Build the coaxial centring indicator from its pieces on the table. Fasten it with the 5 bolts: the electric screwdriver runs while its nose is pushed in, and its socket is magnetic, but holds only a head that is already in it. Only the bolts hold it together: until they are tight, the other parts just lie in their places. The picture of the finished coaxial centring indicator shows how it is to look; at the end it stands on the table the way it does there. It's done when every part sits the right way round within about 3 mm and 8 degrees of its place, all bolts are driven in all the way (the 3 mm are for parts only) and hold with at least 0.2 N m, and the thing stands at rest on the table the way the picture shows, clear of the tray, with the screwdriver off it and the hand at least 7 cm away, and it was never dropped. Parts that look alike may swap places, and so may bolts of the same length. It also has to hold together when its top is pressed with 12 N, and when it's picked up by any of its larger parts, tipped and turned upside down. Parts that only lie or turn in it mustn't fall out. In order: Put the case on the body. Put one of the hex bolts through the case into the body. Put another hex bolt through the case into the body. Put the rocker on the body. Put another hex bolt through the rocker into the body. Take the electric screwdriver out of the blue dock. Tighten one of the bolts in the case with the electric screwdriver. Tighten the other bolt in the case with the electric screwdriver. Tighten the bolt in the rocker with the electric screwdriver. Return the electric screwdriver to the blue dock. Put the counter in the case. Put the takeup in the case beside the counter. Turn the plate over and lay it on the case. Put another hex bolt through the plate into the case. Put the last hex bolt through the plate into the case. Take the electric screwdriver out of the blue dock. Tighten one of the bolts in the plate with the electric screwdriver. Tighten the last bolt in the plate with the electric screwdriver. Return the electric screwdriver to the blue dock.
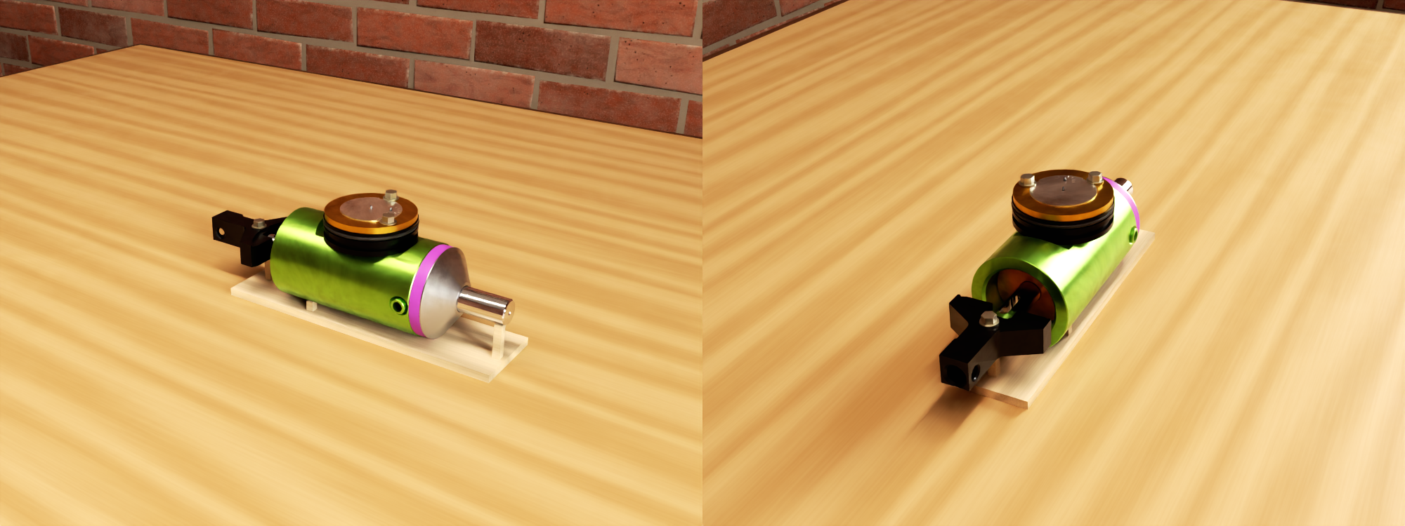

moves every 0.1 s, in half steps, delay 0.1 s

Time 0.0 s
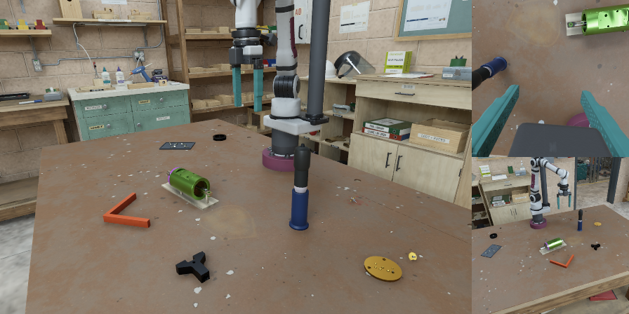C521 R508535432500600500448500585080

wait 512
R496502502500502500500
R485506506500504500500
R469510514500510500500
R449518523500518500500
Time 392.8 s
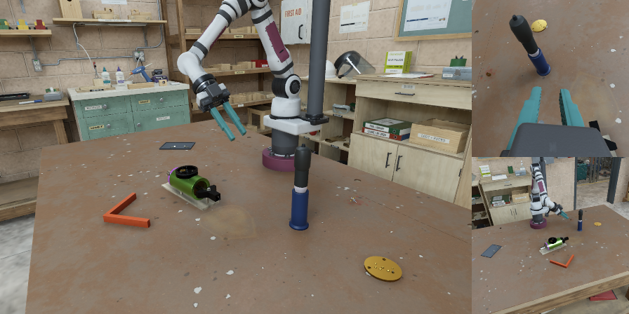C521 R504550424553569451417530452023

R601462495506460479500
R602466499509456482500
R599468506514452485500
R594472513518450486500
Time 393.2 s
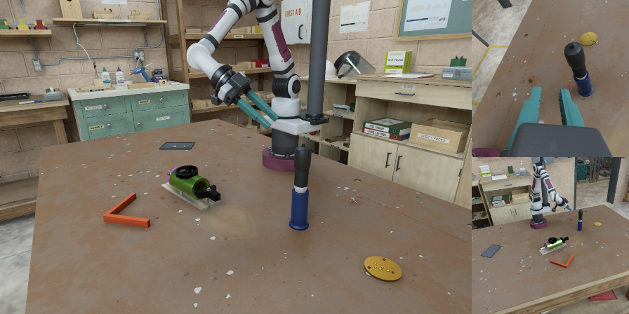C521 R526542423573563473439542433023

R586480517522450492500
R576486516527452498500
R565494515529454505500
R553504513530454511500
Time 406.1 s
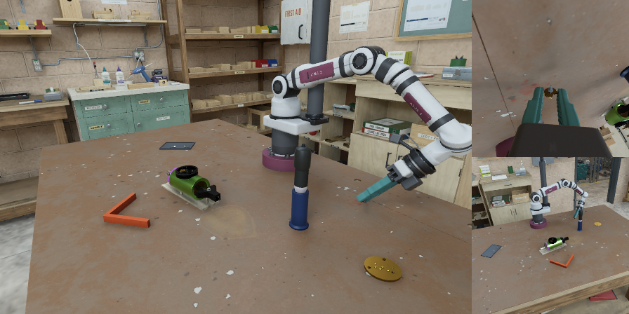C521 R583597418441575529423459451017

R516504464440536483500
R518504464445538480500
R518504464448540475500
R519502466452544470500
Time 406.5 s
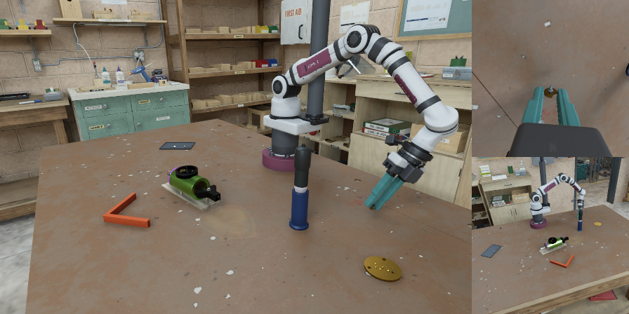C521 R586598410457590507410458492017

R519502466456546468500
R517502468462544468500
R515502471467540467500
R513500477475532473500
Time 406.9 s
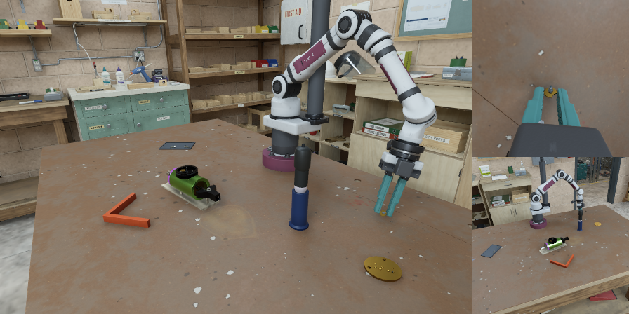C521 R590598403482597487408488537017

R508498486484522482500
R505498494491514488500
hold
hold
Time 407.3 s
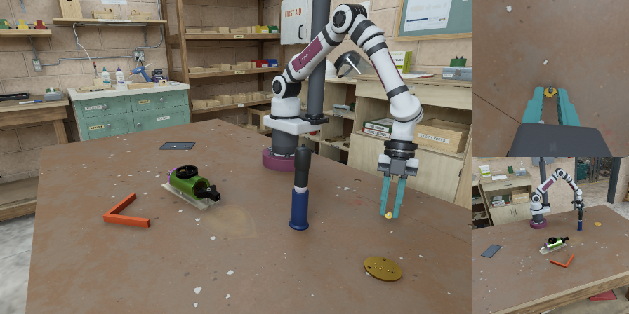C521 R592598401489598481412500548017

hold
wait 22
R500502497
R500506497498502499500
R500508497498504499500
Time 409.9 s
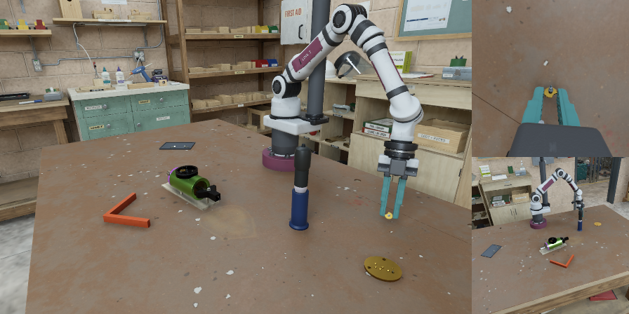C521 R592598401489598481412500548017

R501510498500506497500
R501512498
R500510500498502499500
R500506500
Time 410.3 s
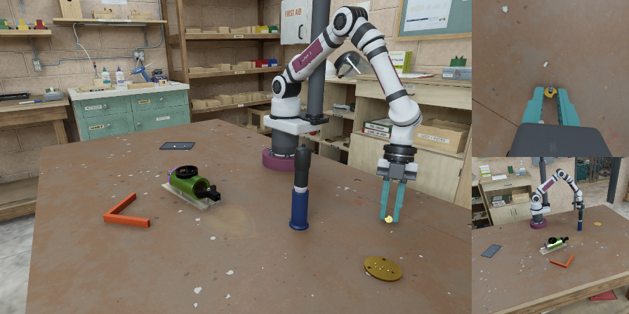C521 R592601400490598481414501551017

R500504500
hold
hold
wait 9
R502502501
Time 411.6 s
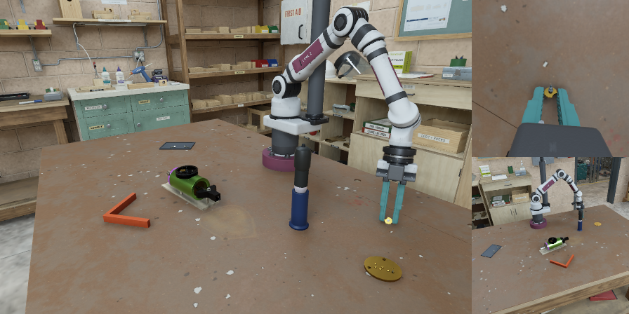C521 R592602400490598480414502551017

R500504503
R500504503
hold
hold
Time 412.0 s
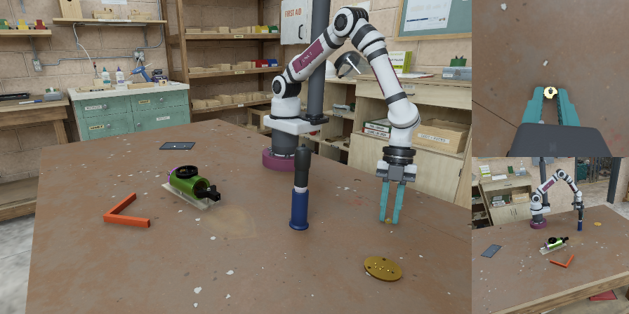C521 R592602401490597480414502551017

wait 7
R502502501500500500515
R502502501500500500506
hold
R499502502
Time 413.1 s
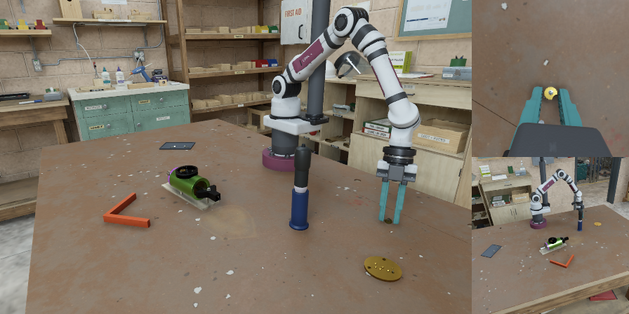C521 R592602401490597480414502551022

hold
hold
hold
R499496502
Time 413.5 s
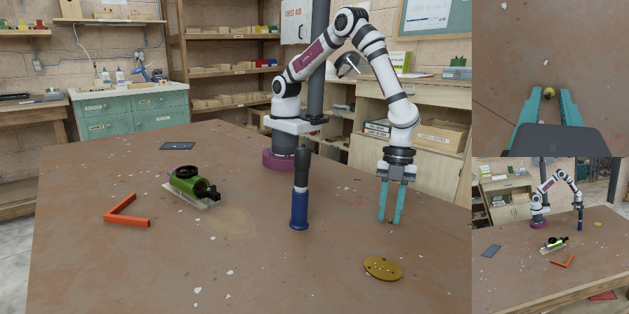C521 R592602401490597480414502551022

R499490502
R502480501
R503472502
R502474504
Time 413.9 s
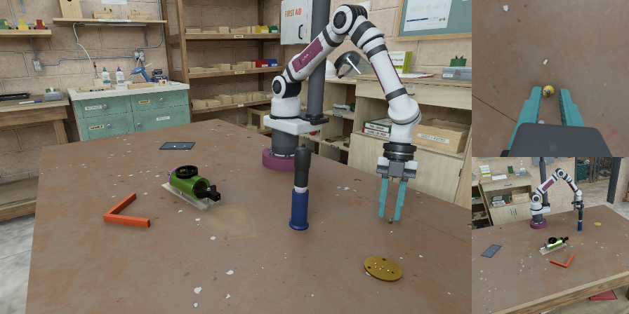C521 R592598401490597480414502551023

R500482503
R500488500
hold
hold
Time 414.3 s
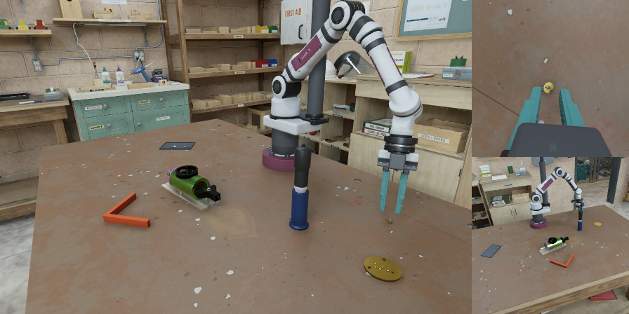C521 R592595402490597480414502551023

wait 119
R500500500502500501500
R501500498505500504500
R501500496509498505500
R501498493514498508500
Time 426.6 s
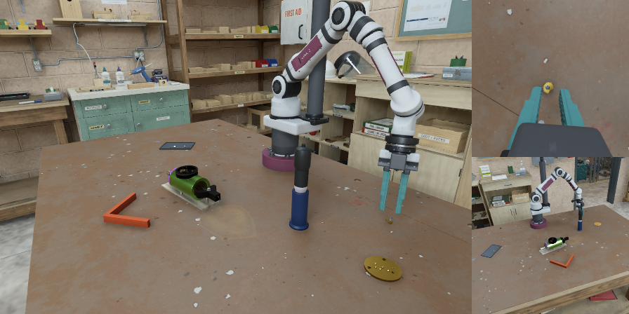C521 R592595402489598482414500551023

R502496491517498514500
R502496494522496514500
R504496495523496516500
R504498495522496514500
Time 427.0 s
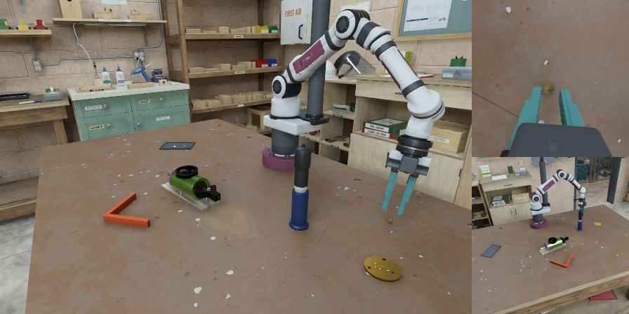C521 R593594400481598494413486548023

R504498495520496513500
R504496495519498512500
R502496497517498511500
R502498497515498510500
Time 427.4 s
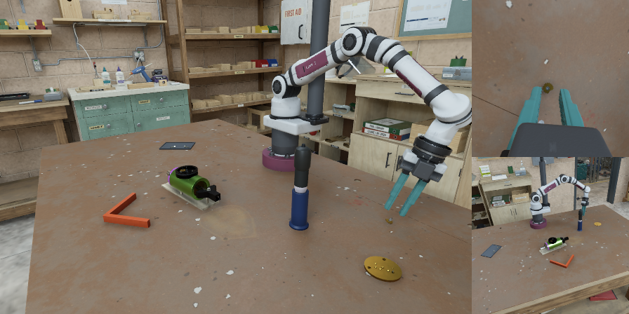C521 R594594399470595509415469542023

R501498498511500509500
R500500500506500505500
R500500500503500502500
hold
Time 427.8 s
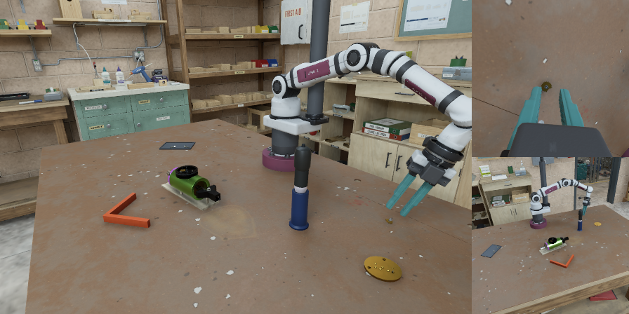C521 R594593399465592517417461539023

hold
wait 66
R500502500500500500485
R502504501
R502508501
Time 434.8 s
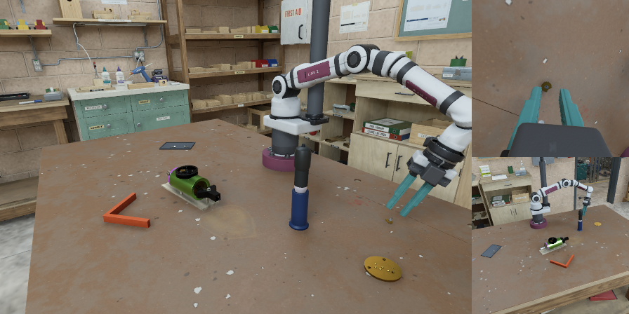C521 R594593399464592517417460539023

R499514502
R497518500501500498500
R497518500
R499516502
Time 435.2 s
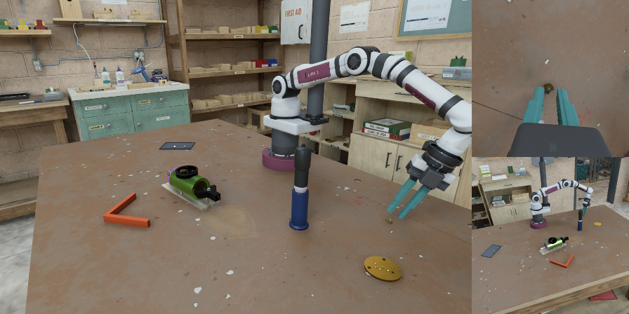C521 R594596399464592518417460539009

R499510502
R499506502
R497506500
hold
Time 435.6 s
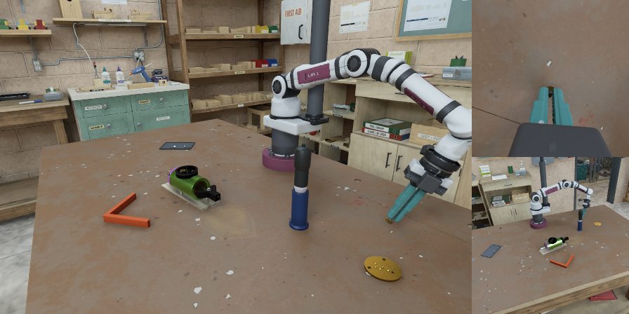C521 R593598399465592518417461539005

R499502502
hold
hold
hold
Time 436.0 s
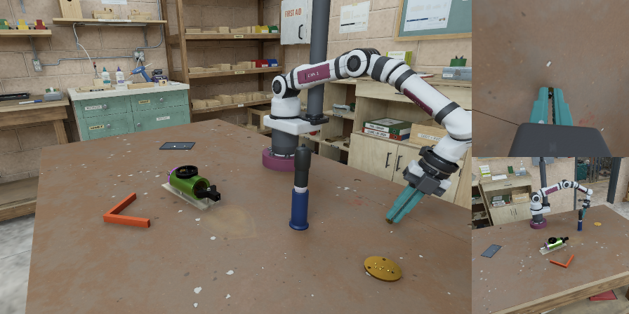C521 R593599399465592518417461539005

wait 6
R500500500502500501497
hold
hold
hold
hold
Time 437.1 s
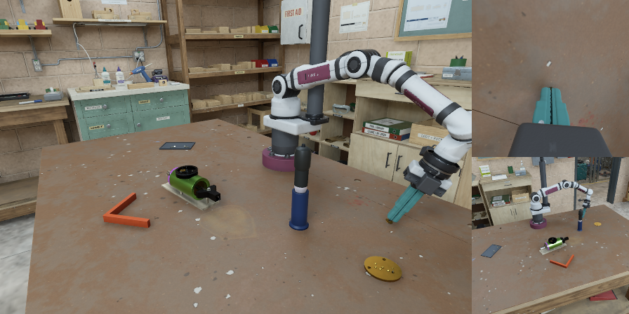C521 R593599399464592518417460538000

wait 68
R500498500
R498492499
R497482495498500499500
R487472487497502498500
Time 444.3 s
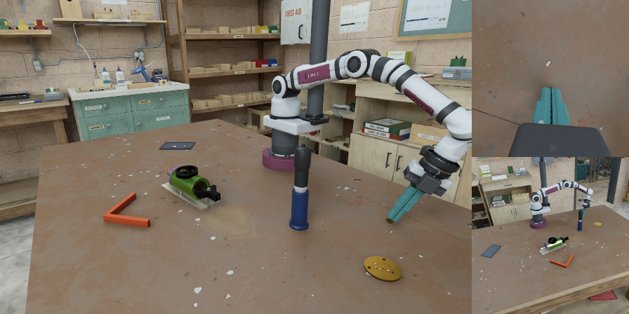C521 R593598399464592518417460538000

R473464476495506496500
R454458464491510495500
R436454458489512494500
R423456455488516493500
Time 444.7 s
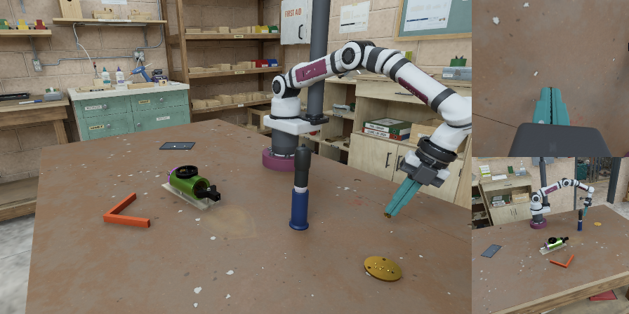C521 R587591394468593516417464543000

R415458456487518495500
R410458465487520495500
R406458477488522493500
R404460486489524494500
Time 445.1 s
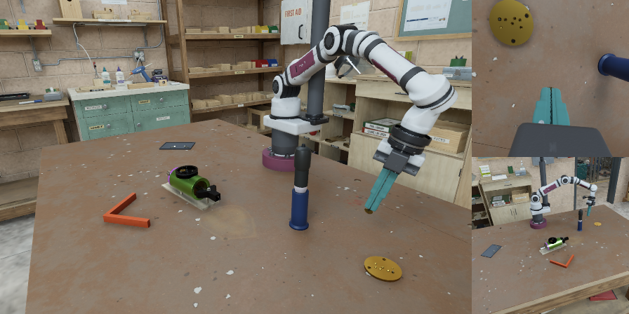C521 R567580384476597510423475559000

R402462495491526495500
R402466505492528494500
R402470515492530494500
R403474526494530495500
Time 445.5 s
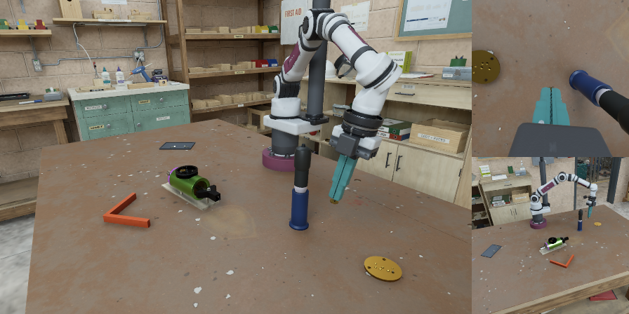C521 R548573383483598507434483573000

R404476534497532495500
R405480540497534495500
R409484545497534495500
R411486552497534498500
